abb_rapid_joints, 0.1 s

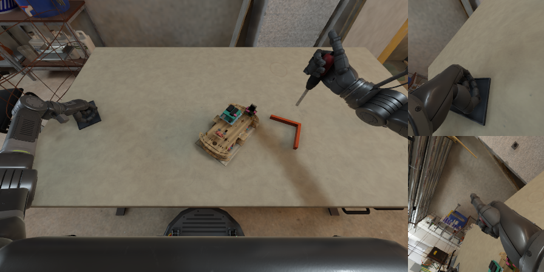R joints 75 82 -89 106 50 25 120, 510 -282 324, 25 96 7, 96 -26 8, 0, tips 66 94 79, 21 36 75, 5 30 65, -11 30 65, -30 56 80. L joints 38 45 -10 47 77 -60 -57, 554 521 -2, 8 -4 -100, -91 40 -9, 0, tips 18 -41 105, 19 -54 107, 6 -44 66, -10 -42 59, -21 -41 53. Torso joints 275. Base. Head 0 55. Camera 90 0 590, 53 0 -85, 0 -100 0
T_ROB_R: MoveAbsJ [74.6,82.0,-88.7,105.7,50.2,25.3,120.4], vmax, fine, tool0;
T_ROB_R: g_MoveTo 0.0;
T_ROB_R: Set_thumb [65.9,94.5,79.2];
T_ROB_R: Set_index [21.0,35.8,74.6];
T_ROB_R: Set_middle [5.1,30.4,65.5];
T_ROB_R: Set_ring [-10.8,30.2,65.4];
T_ROB_R: Set_little [-30.5,56.0,80.3];
T_ROB_L: MoveAbsJ [38.3,45.3,-10.3,47.1,77.1,-60.1,-57.3], vmax, fine, tool0;
T_ROB_L: g_MoveTo 0.0;
T_ROB_L: Set_thumb [18.1,-40.7,105.0];
T_ROB_L: Set_index [19.0,-54.3,106.6];
T_ROB_L: Set_middle [6.2,-43.9,65.7];
T_ROB_L: Set_ring [-9.9,-41.9,58.6];
T_ROB_L: Set_little [-21.1,-40.7,53.1];
Set_torso [274.5];
Set_base [0.0,0.0,0.0];
Set_head [0.1,54.9];

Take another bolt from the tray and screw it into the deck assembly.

T_ROB_R: MoveAbsJ [74.8,82.1,-88.7,105.8,49.9,25.0,120.6], vmax, fine, tool0;
T_ROB_R: Set_thumb [64.1,95.3,79.5];
T_ROB_R: Set_index [21.1,36.0,72.9];
T_ROB_R: Set_middle [5.0,31.9,63.4];
T_ROB_R: Set_ring [-10.8,31.4,62.8];
T_ROB_R: Set_little [-30.5,56.8,80.9];
T_ROB_L: MoveAbsJ [38.1,45.6,-10.3,47.9,77.1,-60.3,-56.8], vmax, fine, tool0;
T_ROB_L: Set_thumb [18.1,-40.7,106.0];
T_ROB_L: Set_index [18.9,-53.2,106.7];
T_ROB_L: Set_middle [6.2,-43.9,67.7];
T_ROB_L: Set_ring [-9.9,-41.5,59.1];
T_ROB_L: Set_little [-21.1,-40.7,55.1];
Set_base [0.0,-0.2,0.0];
